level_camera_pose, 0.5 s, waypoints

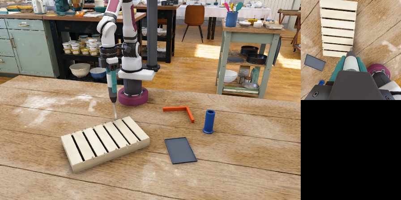R -159 410 875, 1 100 -1, -51 2 86, 35. Camera 1376, 0 47 88, 100 0 0
R460602469501600499449502586035

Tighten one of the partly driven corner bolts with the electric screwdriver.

R460604471499600499449500586001
